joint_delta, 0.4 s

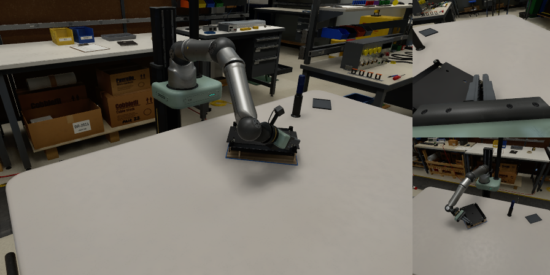R joints 5 73 -19 56 85 87 51, 737 34 88, 16 90 -40, 99 -17 1, 6. Torso joints 494. Base. Camera 1289 -777 576, -71 53 -46, 60 80 1

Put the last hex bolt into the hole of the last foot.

R502510503492502496498494
